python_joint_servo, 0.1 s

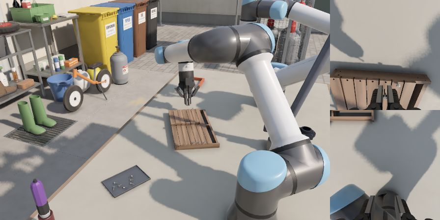R joints -18 -56 131 75 90 -45, 220 -330 1023, -1 0 -100, 45 -89 0, 30. L joints 47 46 62 92 93 169, 455 -174 831, -16 26 -95, -85 -52 0, 6. Camera 72 1046 1454, 34 -82 -47, -93 -38 -2
right.servo_j([-0.314, -0.981, 2.285, 1.302, 1.572, -0.777])
right.gripper.move(0.030)
left.servo_j([0.815, 0.810, 1.090, 1.598, 1.630, 2.943])
left.gripper.move(0.006)

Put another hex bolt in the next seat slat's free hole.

left.servo_j([0.816, 0.817, 1.093, 1.608, 1.630, 2.944])
left.gripper.move(0.000)
